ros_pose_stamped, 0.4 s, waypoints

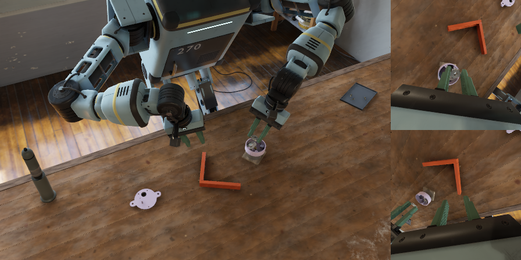R 459 -197 897, 0 35 -94, -41 -86 -32, 36. L 509 -2 878, -1 -38 -93, -85 -48 21, 24. Base. Camera 1139 -537 1727, -62 31 -72, 44 90 1
right_pose: {position: {x: 0.4588, y: -0.1974, z: 0.8969}, orientation: {x: -0.963, y: 0.203, z: 0.038, w: 0.174}}
right_gripper: {position: 0.0363}
left_pose: {position: {x: 0.5086, y: -0.0022, z: 0.8780}, orientation: {x: 0.856, y: -0.480, z: 0.089, w: 0.170}}
left_gripper: {position: 0.0244}
base: {forward: 0.0000, left: 0.0000, turn_left: 0.000}

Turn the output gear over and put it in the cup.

right_pose: {position: {x: 0.4503, y: -0.2274, z: 0.8924}, orientation: {x: -0.977, y: 0.208, z: 0.009, w: 0.038}}
left_pose: {position: {x: 0.5104, y: -0.0039, z: 0.8647}, orientation: {x: 0.871, y: -0.488, z: 0.024, w: 0.046}}
left_gripper: {position: 0.0001}
base: {forward: 0.0000, left: -0.0002, turn_left: 0.000}
